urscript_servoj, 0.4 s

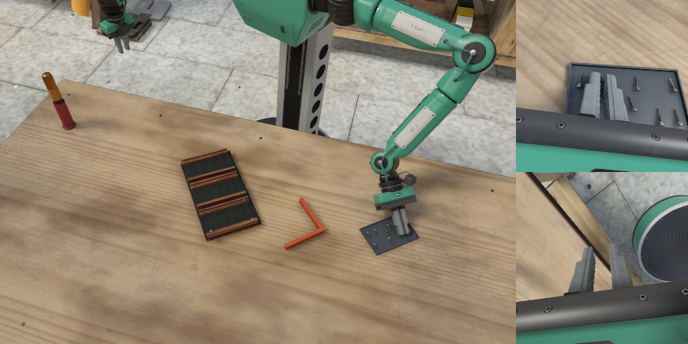R joints 45 83 -54 122 -99 85 130, 431 -440 160, 0 0 -100, -100 5 0, 18. L joints 67 92 -121 106 -3 -58 -47, 379 720 18, 46 69 -57, 83 -55 0, 6. Torso joints 639. Base. Camera 1186 827 1122, -49 -40 -77, -64 77 0
servoj([0.7894, 1.4555, -0.9442, 2.1231, -1.7247, 1.4884, 2.2696]) # right
rq_move(213) # right
servoj([1.1709, 1.6117, -2.1108, 1.8573, -0.0599, -1.0047, -0.8167]) # left
rq_move(241) # left
set_torso([0.639])
set_base([0.000, 0.000, 0.0000])

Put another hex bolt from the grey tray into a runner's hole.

servoj([0.7898, 1.4547, -0.9441, 2.1224, -1.7247, 1.4893, 2.2696]) # right
servoj([1.2069, 1.6266, -2.0512, 1.9024, 0.0151, -1.0337, -0.7968]) # left
